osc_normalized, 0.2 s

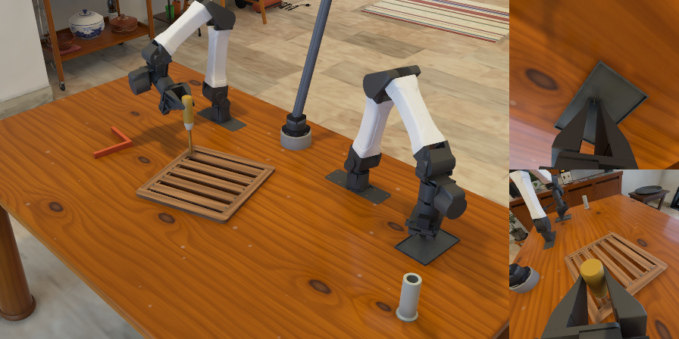R 297 -172 187, 14 91 -40, 99 -15 1, 31. L 129 577 15, 0 0 -100, -34 94 0, 16. Camera 1321 1198 1026, -58 -61 -54, -72 69 -2

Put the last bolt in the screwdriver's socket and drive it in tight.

[0.000, 0.000, -0.003, 0.000, 0.000, 0.000, 0.44, 0.000, 0.000, 0.000, 0.000, 0.000, 0.000, 0.58]
